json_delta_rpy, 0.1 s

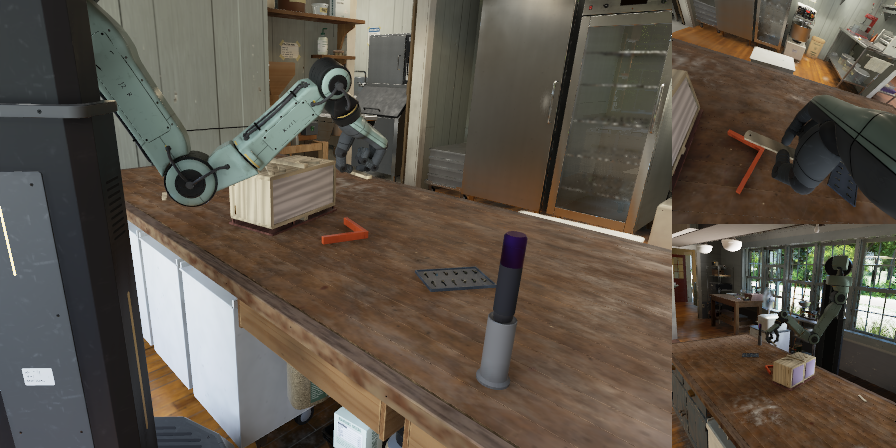R 279 -528 191, 24 16 -96, 42 -91 -4, 3, tips 23 39 129, 24 68 131, 8 54 76, -14 52 68. Base. Camera -788 -436 425, 95 -4 -32, -4 -100 2

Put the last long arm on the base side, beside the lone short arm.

{"arm": {"position": {"x": 17.6, "y": 2.5, "z": 0.3}, "rotation": {"roll": 0.1, "pitch": -0.1, "yaw": 3.9}, "grip": 0.00}}
